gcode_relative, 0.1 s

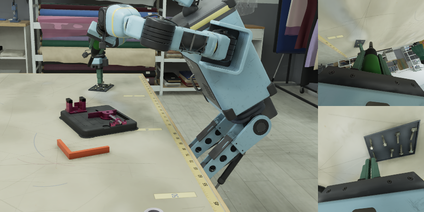R 512 -315 55, -5 7 -100, -39 -92 -4, 5. L 536 9 267, 23 -70 -67, 91 -9 41, 36. Base. Camera 567 1636 488, -18 -94 -28, -98 18 4

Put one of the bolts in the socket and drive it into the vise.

T1 G91 G1 X6.1 Y20.3 Z9.1 A2.1 B2.0 C-4.3 S0.0
T2 G91 G1 X0.0 Y0.0 Z0.0 A0.0 B0.0 C0.0 S0.0
